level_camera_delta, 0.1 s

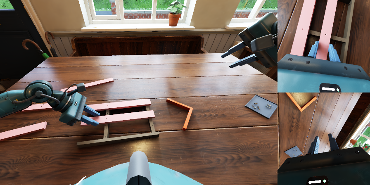R 298 159 337, -12 76 63, -61 -56 56, 32. L -180 390 269, 57 81 8, 14 0 -99, 34. Base. Head 0 42. Camera 435, 0 67 74, 100 0 0

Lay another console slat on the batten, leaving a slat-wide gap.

R500500500 L500500500500500500514 E500501
